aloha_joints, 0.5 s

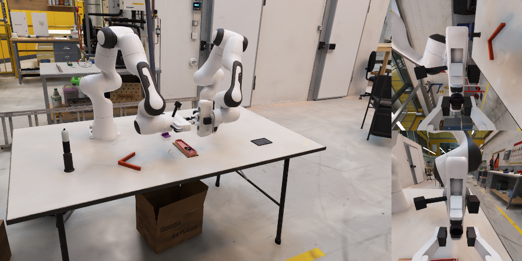R joints 23 20 -4 133 108 83 -155, 506 -14 215, 0 100 0, 100 0 1, 28. L joints -17 26 38 133 100 69 -68, 505 11 215, 0 -100 0, 0 0 -100, 19. Camera 1811 -701 746, -81 45 -37, 47 88 5
[-0.299, 0.446, 0.657, 2.313, 1.740, 1.204, -1.179, 0.23, 0.397, 0.355, -0.071, 2.329, 1.882, 1.448, -2.710, 0.35]

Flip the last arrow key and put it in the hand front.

[-0.299, 0.446, 0.657, 2.313, 1.740, 1.204, -1.179, 0.41, 0.397, 0.355, -0.071, 2.329, 1.881, 1.449, -2.710, 0.00]
